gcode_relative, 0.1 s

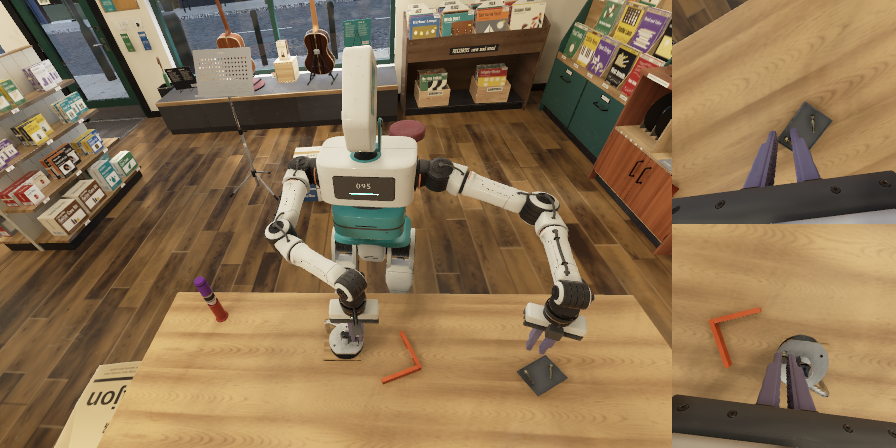R 531 21 152, -1 0 -100, 12 -99 0, 9. L 464 530 101, 0 0 -100, 21 98 0, 22. Base. Camera 983 137 1038, -71 -21 -67, -19 98 -10

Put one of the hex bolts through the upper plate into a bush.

T1 G91 G1 X-0.3 Y-0.7 Z-1.0 A0.1 B-0.2 C0.0 S0.0
